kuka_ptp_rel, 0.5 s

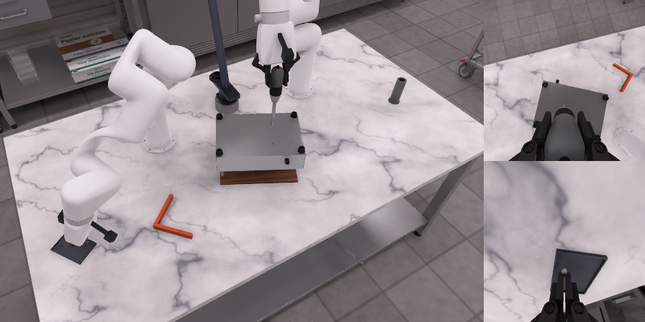R joints 19 40 -64 126 30 40 -108, 369 -690 51, -21 -21 -95, 72 -70 0, 2. L joints 5 -10 43 100 -4 71 34, 400 -40 417, 32 -9 -94, -25 -97 0, 36. Camera 1110 -552 1049, -58 33 -75, 49 87 0

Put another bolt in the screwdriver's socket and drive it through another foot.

R: PTP_REL {A1 30.35, A2 -19.19, A3 -27.51, A4 8.22, A5 -7.48, A6 7.41, A7 -4.51}
R: GRIP(0.0)
L: GRIP(0.0)
